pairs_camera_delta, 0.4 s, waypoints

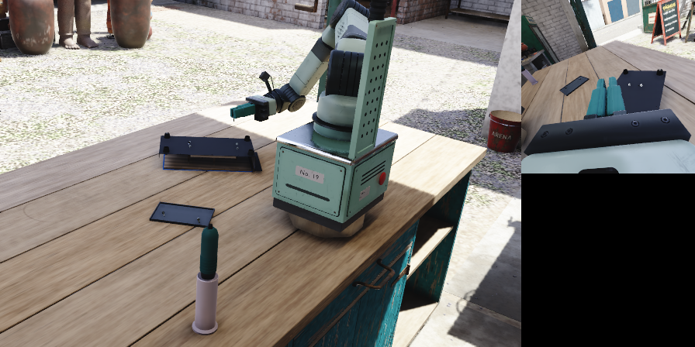R -76 -185 1784, -79 28 -55, -61 -27 74, 6. Camera 1478, 8 -91 -40

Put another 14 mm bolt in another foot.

position x=+37 y=+19 z=+59 rotation rx=-1.0 ry=+5.7 rz=+13.5 grip=-6
